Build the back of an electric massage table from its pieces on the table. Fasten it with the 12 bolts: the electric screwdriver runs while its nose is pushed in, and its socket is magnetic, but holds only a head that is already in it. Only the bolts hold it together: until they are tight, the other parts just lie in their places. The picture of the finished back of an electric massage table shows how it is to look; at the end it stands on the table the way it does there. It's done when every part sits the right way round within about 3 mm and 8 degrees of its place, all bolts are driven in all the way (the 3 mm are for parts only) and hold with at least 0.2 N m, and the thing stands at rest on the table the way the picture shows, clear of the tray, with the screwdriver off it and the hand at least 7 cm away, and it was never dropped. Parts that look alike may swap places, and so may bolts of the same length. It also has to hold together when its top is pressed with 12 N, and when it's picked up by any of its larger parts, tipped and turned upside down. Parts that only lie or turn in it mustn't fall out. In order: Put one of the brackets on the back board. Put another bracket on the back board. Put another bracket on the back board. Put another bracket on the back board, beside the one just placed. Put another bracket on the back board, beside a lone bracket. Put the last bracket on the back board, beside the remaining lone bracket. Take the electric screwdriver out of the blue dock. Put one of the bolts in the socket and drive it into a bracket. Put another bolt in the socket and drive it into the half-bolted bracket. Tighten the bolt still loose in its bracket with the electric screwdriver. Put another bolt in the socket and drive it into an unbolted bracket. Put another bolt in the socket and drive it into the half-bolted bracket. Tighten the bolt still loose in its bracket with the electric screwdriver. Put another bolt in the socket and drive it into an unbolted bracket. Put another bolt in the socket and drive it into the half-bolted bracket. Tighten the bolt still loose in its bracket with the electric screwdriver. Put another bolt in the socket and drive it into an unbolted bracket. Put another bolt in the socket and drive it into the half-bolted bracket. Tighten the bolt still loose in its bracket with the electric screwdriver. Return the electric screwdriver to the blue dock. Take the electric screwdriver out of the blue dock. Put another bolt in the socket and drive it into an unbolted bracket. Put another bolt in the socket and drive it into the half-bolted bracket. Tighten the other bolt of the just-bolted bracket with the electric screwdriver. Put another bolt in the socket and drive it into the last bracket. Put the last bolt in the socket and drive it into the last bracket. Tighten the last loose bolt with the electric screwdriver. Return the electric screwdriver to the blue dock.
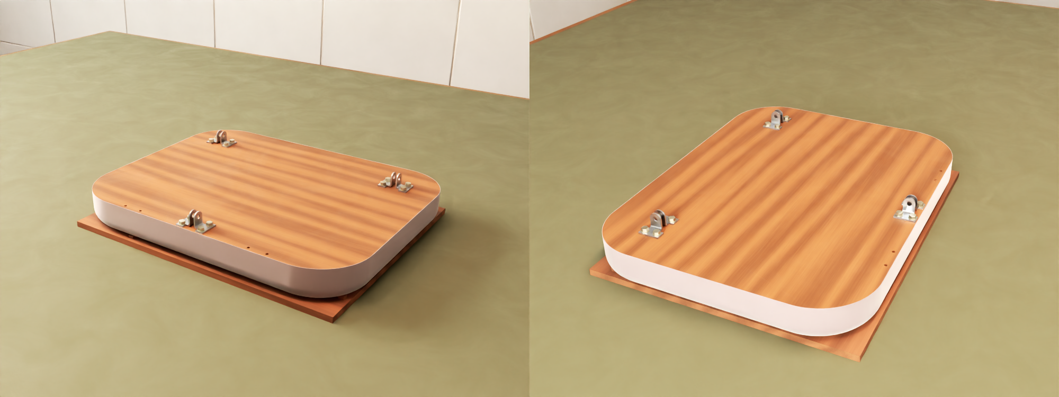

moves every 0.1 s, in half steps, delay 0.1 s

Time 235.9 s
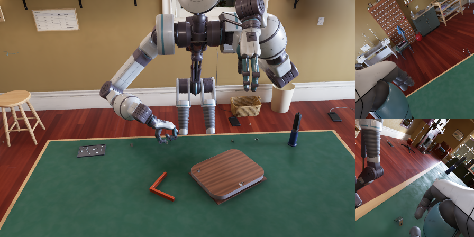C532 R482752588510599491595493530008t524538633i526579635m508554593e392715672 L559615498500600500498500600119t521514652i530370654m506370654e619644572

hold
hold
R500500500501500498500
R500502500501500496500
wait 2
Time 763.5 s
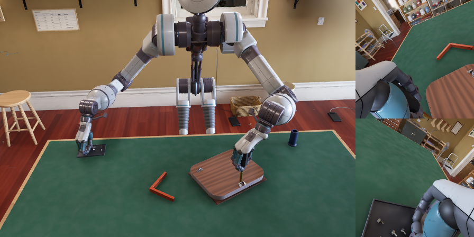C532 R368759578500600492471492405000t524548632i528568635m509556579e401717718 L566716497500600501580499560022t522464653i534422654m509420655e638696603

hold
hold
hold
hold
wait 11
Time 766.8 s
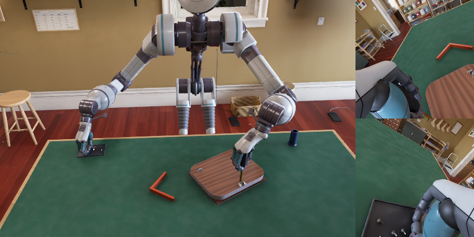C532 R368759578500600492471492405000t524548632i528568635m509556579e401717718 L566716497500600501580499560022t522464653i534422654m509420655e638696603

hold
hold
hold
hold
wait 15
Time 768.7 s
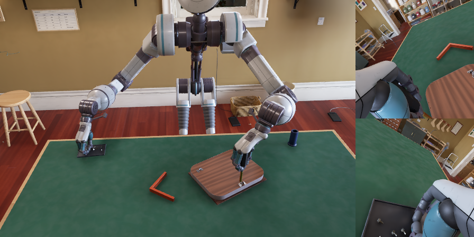C532 R368759578500600492471492405000t524548632i528568635m509556579e401717718 L566716497500600501580499560022t522464653i534422654m509420655e638696603

hold
Lt502473491
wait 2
R498496501 L501500502
R502488499 L501504502
R509476495500498500500 L502508501498500501500
R523468492500496500500 L504512501
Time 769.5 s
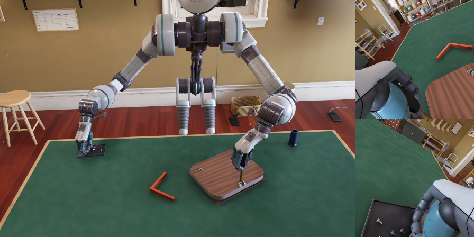C532 R368758578500600492471492405000t524548632i528568635m509556579e401717718 L566716497500600501580499560022t522464653i534422654m509420655e638696603

R543462482502492499500 L505514503
R563466474502490499500 L502512501
R582472465502488499500 L501510502
R591482463504488499500 L500506500
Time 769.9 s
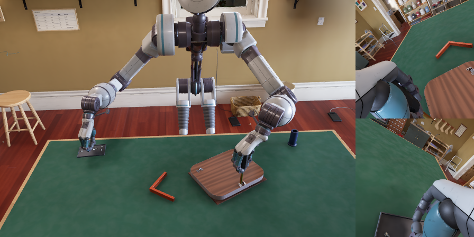C532 R376751575500600492476493403000t524548632i528568635m509556579e399716716 L567719497500600500580500560022t522464653i534422654m509420655e639698605

R593492462504488499500 L500502500
R593504462504488499500 L500500500
R588522465504488499500
R575534471502488499500
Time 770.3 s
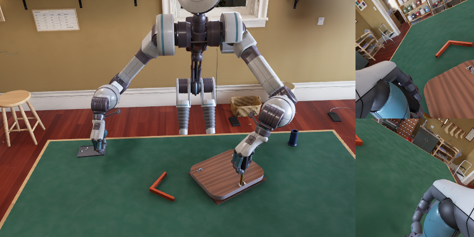C532 R395750567501600495484495401000t524548632i528567635m509556579e398718708 L567720497500600500580500560022t522464653i534422654m509420655e639698605

R552542479501490498500
R532540487501494498500
R513528494
R504516499500498500500t500502499i500498499
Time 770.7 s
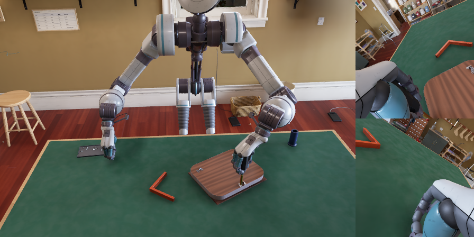C532 R408758562502600497491498400000t524548632i528567635m509556579e401722702 L567720497500600500580500560022t522464653i534422654m509420655e639698605

R501506502t500501500i500499500
Rt500499500i500501500
hold
Rt500498500i500502500
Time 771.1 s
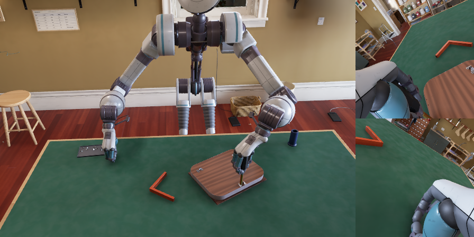C532 R408759562502600497492497400000t524547632i528568635m509556579e401722702 L567720497500600500580500560022t522464653i534422654m509420655e639698605

Rt500498500i500503500m500500501
Rt500495500i499506500m500499506
Rt500496500m500498509
Rt500497501m500498509
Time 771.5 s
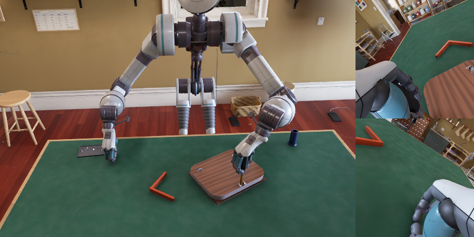C532 R408759562502600497492497400000t524544632i528573635m509555583e401722703 L567720497500600500580500560022t522464653i534422654m509420655e639698605

Rm500500507
Rm500500505
R500496500
R500494500499498498500
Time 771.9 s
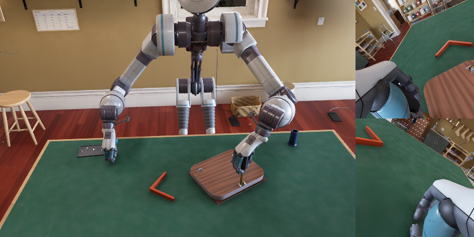C532 R408759562502600497492497400002t524541633i527575635m509554592e401722703 L567720497500600500580500560022t522464653i534422654m509420655e639698605

R498490501499494496500
R494488502500490494500
R492484500503486489500
R490482501505480486500
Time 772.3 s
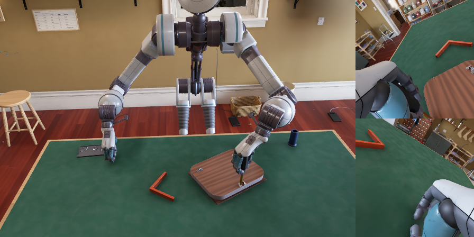C532 R408758562504600497495497400002t524541633i527575635m509554592e399720703 L567720497500600500580500560022t522464653i534422654m509420655e639698605

R486484502506476484500
R484488502505476482500
R484490502505478482500
R486492504506482486500
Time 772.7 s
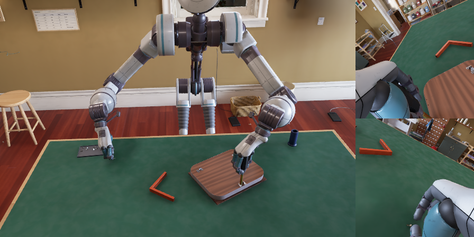C532 R406755563514599502510501401002t524541633i527575635m509554592e390712700 L567720497500600500580500560022t522464653i534422654m509420655e639698605

R490494503506488490500
R494496502502492493500
hold
hold
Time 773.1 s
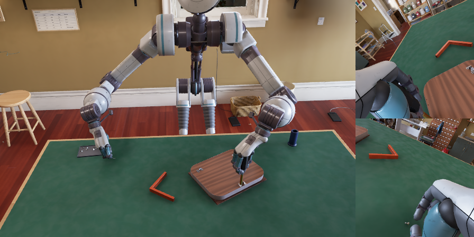C532 R404753563522597507521502402002t524541633i527575635m509554592e387709697 L567720497500600500580500560022t522464653i534422654m509420655e639698605

hold
hold
Re449436502 Le478522504
hold
hold
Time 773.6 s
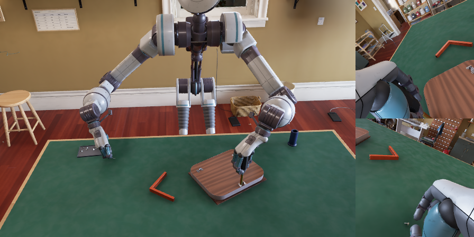C532 R404753563521597507521503402002t524542633i527575635m509554592e380701697 L567720497500600500580500560022t522464653i534422654m509420655e636701606

hold
R500498500500500500500
hold
hold
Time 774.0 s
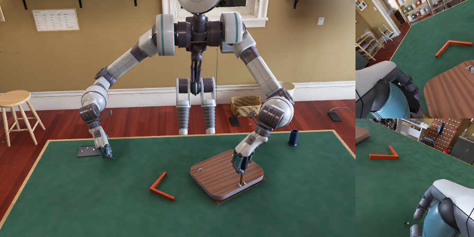C532 R404753563522597507521503402002t524542633i527575635m509554592e380701697 L567720497500600500580500560022t522464653i534422654m509420655e636701606

hold
hold
hold
hold
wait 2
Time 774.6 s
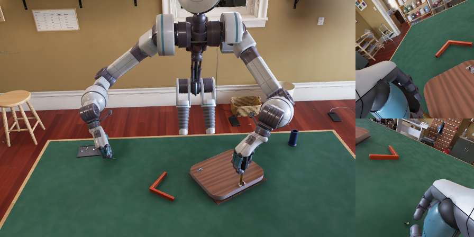C532 R404753563522597507521503402002t524542633i527575635m509554592e380701697 L567720497500600500580500560022t522464653i534422654m509420655e636701606

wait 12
R502500499
R504502499
R510506499 L500498500
R516512498
R518516497 L500500500
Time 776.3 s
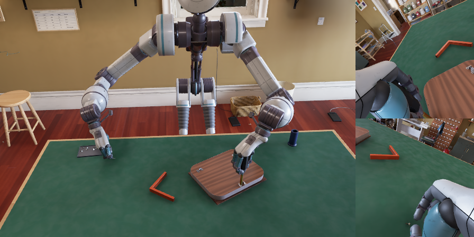C532 R405754563522597507521503402002t524542633i527575635m509554592e380701697 L567720497500600500580500560022t522464653i534422654m509420655e636701606

R518520497
R514520498 L500500500
R510520499
R504514501
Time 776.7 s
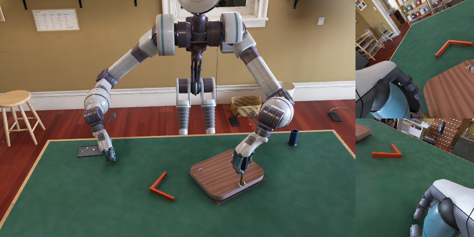C532 R408758562522597507521503402002t524542633i527575635m509554592e382703697 L567721497500600500580500560022t522464653i534422654m509420655e636701606

R502510501t500501500 L501500502
R500506500t500504500i500497501
Rt500505500i500496501
Ri500495500
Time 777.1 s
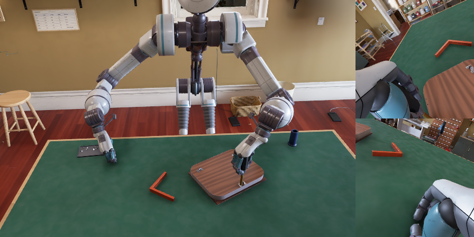C532 R409760562522597507521503402000t524544633i527573635m509554592e383704697 L567721497500600500580500560022t522464653i534422654m509420655e636701606

Rt500503500i501495500 L500498500
Rt500503500i501495500
Rt500503500i501496500 L502498501
Rt500503500i500497500
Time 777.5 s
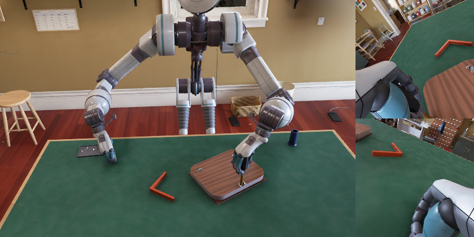C532 R409760562522597507521503402000t524548633i528567636m509554592e383704696 L567721497500600500580500560022t522464653i534422654m509420655e636701606

Rt500499500i500499500 L502498501
Rt500500499i500498499m500500499 L500500500
Rt500502499i500497498m500500497 L500500500
Rt500502499m500499496 L500500500
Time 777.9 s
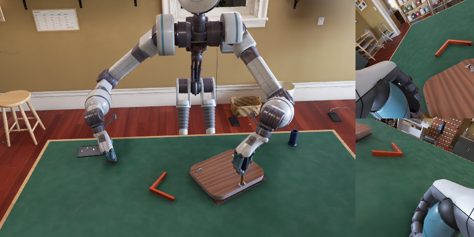C532 R409760562522597507521503402000t524548633i528565635m509554592e383704696 L567722497500600500580500560022t522464653i534422654m509420655e636701606

Rt500503499m500500496
R500498500m500500496
R500494500m500500497
R500490500m500500497
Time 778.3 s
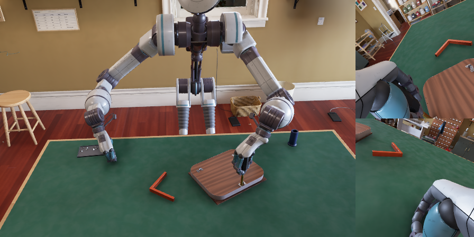C532 R409760562522597507521503402000t524549633i528565635m509554587e383704696 L567722497500600500580500560022t522464653i534422654m509420655e636701606

R500486500m500501497
R500486500
R500488500
R501492502
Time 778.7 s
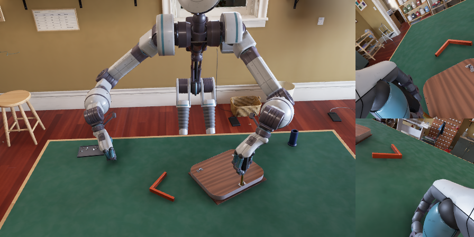C532 R409757562522597507521503402000t524549633i528565635m509555583e382703696 L567722497500600500580500560022t522464653i534422654m509420655e636701606

hold
hold
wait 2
Re459444495 Le492508502
hold
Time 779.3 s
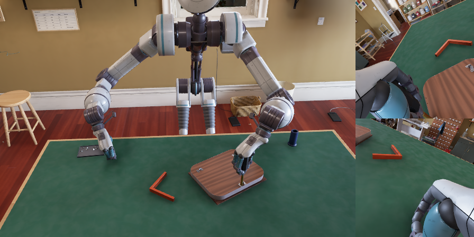C532 R409757562522597507521503402000t524549633i528565635m509555583e379700696 L567722497500600500580500560022t522464653i534422654m509420655e636702606

hold
Ri500497499
hold
hold
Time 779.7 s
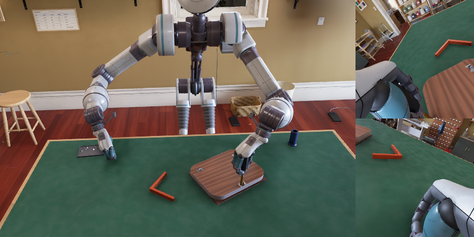C532 R409757563522597507521503402000t524549633i528565635m509555583e377696696 L567722497500600500580500560022t522464653i534422654m509420655e635702606

hold
hold
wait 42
L500500500
L500504500
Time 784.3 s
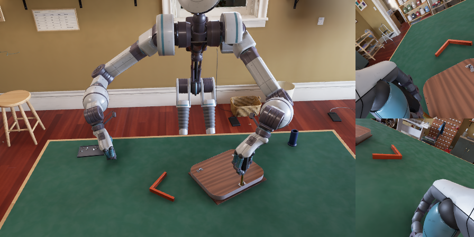C532 R409756563522597507521503402000t524549633i528564635m509555583e377696696 L567722497500600500580500560022t522464653i534422654m509420655e635702606

L500508500
L500508500
L501510502
L500510500
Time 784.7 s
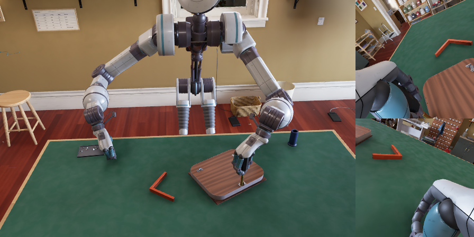C532 R409756563522597507521503402000t524549633i528564635m509555583e377696696 L567722497500600500580500560022t522464653i534422654m509420655e635703607

hold
L502508499
L502508501
L501508502
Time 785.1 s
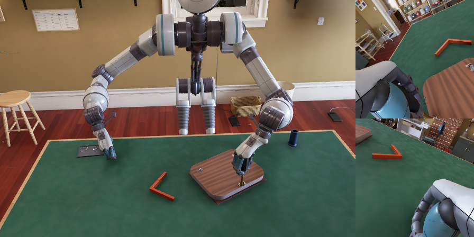C532 R409756563522597507521503402000t524549633i528564635m509555583e377696696 L567723497500600500580500560022t522464653i534422654m509420655e635703607

L499508502
hold
L498508501
L498510499
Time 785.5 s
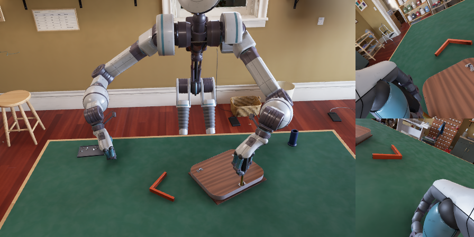C532 R409756563522597507521503402000t524549633i528564635m509555583e377696696 L567723497500600500580500560022t522464653i534422654m509420655e635703607

L499510498
R499500498 L501508498
hold
L502508499
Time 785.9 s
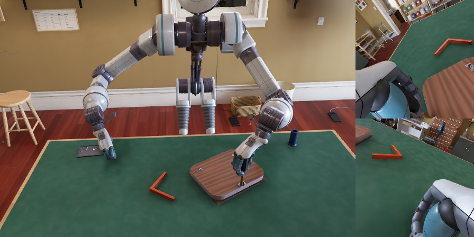C532 R409756563522597507521503402000t524549633i528564635m509555583e377696696 L567723497500600500580500560022t522464653i534422654m509420655e635703607

L502510501
hold
hold
hold
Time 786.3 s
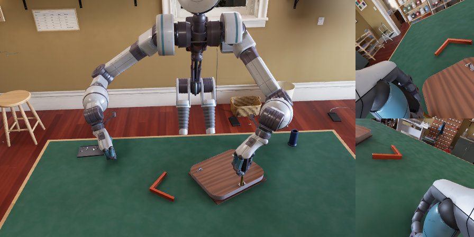C532 R409756563522597507521503402000t524549633i528564635m509555583e377696696 L567723497500600500580500560022t522464653i534422654m509420655e635703607

L500510500
hold
hold
hold
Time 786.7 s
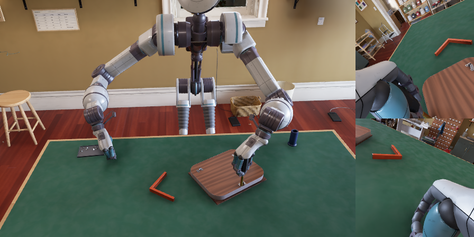C532 R409756563522597507521503402000t524549633i528564635m509555583e377696696 L567724497500600500580500560022t522464653i534422654m509420655e635703607

hold
L500510500
hold
hold
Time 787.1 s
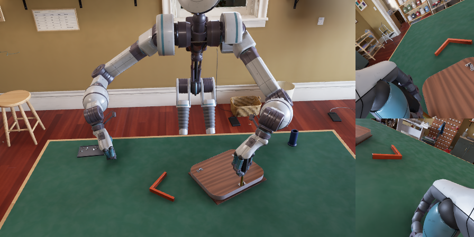C532 R409756563522597507521503402000t524549633i528564635m509555583e377696696 L567724497500600500580500560022t522464653i534422654m509420655e635703607

Lt500473491
L499510502500502500500
hold
hold
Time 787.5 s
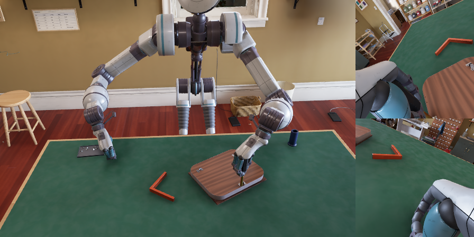C532 R409756563522597507521503402000t524549633i528564635m509555583e377696696 L567724497500600500580500561022t526463653i534421654m508421654e635703607

hold
L499506498
L500502500
L500494500
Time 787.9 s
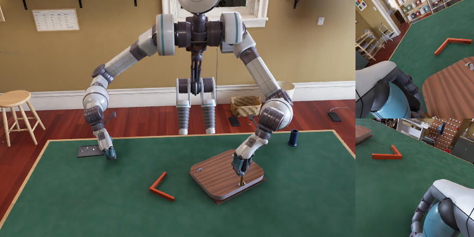C532 R409756563522597507521503402000t524549633i528564635m509555583e377696696 L567724497500600500580500560022t526463653i534421654m508421654e635703607

L500486500
L500478500
L500468500
L500462500
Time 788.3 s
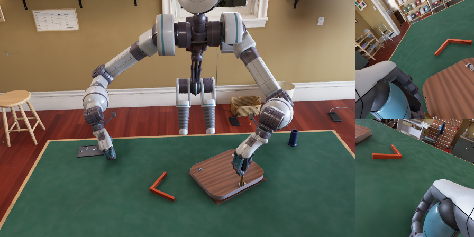C532 R409757562522597507521503402000t524549633i528564635m509555583e376696696 L567721497500600500580500560022t525463653i534421654m508421655e636702606

L499472502
L498482501
L500488500
hold
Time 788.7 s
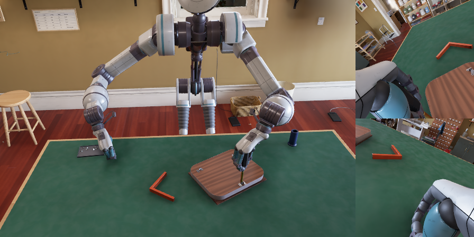C532 R409756563522597507521503402000t524549633i528564635m509555583e376696696 L567716497500600500580500560022t525463653i534421654m509421655e636700605

L500496500
hold
hold
Le494506502
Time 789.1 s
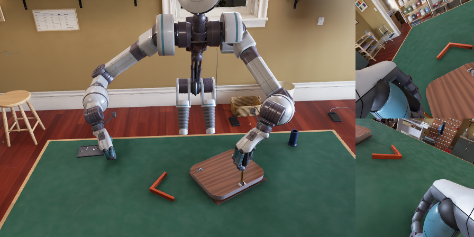C532 R409756562522597507521503402000t524549633i528564635m509555583e376696696 L567715497500600500580500560022t525463653i534421654m509421655e636700605

hold
hold
hold
hold
hold
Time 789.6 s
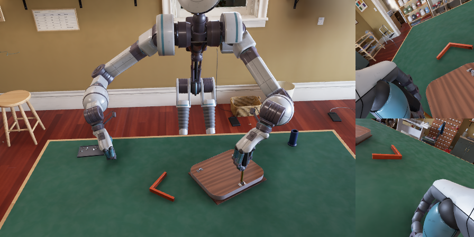C532 R409756562522597507521503402000t524549633i528564635m509555583e376696696 L567716497500600500580500560022t525463653i534421654m509421655e635701605

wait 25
L501498502
L499502504
L496506507
L494512510
L495516512
L496518509
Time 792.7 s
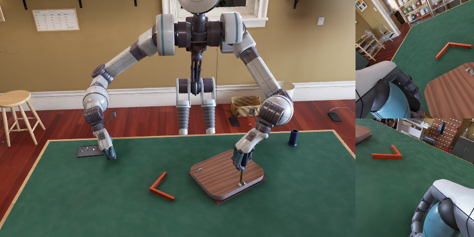C532 R409756562522597507521503402000t524549633i528564635m509555583e377696696 L567718499500600500580500560022t525463653i534421654m509421655e635702606

L498516507
L499510502
L498506501
L498502501
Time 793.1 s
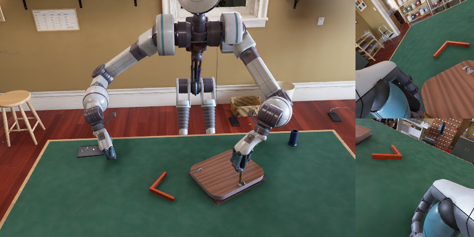C532 R409756562522597507521503402000t524549633i528564635m509555583e377696696 L566721500500600500580500560022t525463653i534421654m509421655e635704608

L500502500
L500502500
L500504500
L500506500
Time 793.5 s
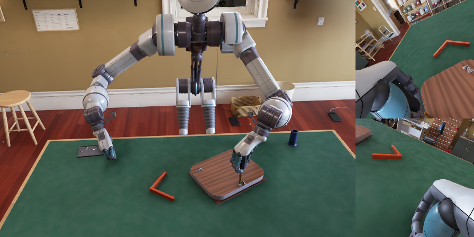C532 R409756562522597507521503402000t524549633i528564635m509555583e377696696 L566722500500600500580500560022t525463653i534421654m509421655e635704608

L501510502
L500512500
L500512500
hold
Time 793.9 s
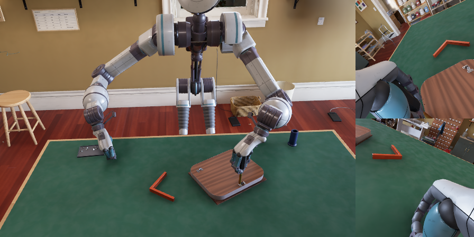C532 R409756563522597507521503402000t524549633i528564635m509555583e377696696 L566722500500600499580500560022t525463653i534421654m509421655e635704608

hold
hold
L501508502
hold
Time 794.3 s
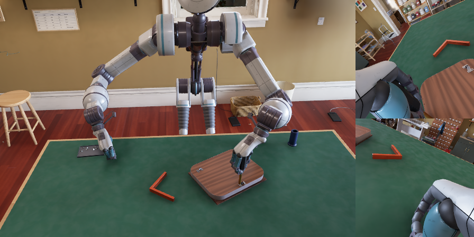C532 R409756563522597507521503402000t524549633i528564635m509555583e377696696 L566723500500600500580500560022t525463653i534421654m509421655e635705608

hold
L500508500
hold
L500510500
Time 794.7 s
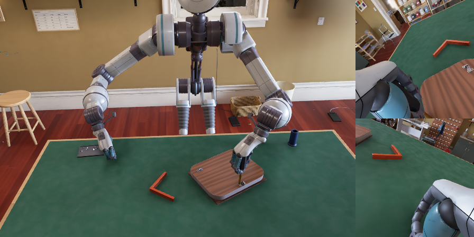C532 R409756563522597507521503402000t524549633i528564635m509555583e377696696 L566723500500600499580500560022t525463653i534421654m509421655e635705608

hold
hold
hold
L500510500
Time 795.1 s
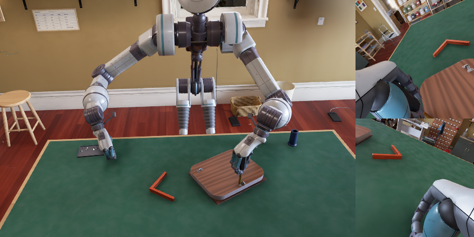C532 R409756563522597507521503402000t524549633i528564635m509555583e377696696 L566723500500600499580500560022t525463653i534421654m509421655e635705608

hold
hold
hold
L501510502
